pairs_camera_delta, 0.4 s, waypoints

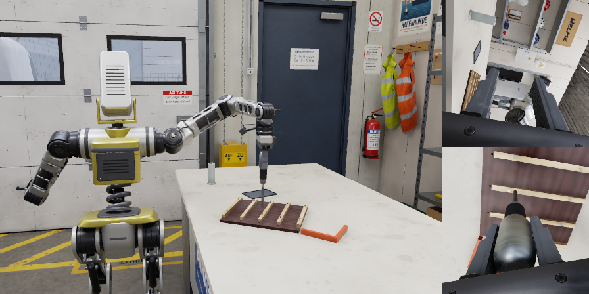R 169 70 1395, 0 98 17, -3 -17 98, 35. L -565 13 1807, 98 -3 20, 0 -98 -17, 40. Base. Camera 1301, 0 -98 -17

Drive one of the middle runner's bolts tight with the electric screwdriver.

R: position x=-2 y=+7 z=-8 grip=-10 | L: position x=+0 y=+0 z=+0 rotation rx=-0.1 ry=+0.0 rz=+0.0
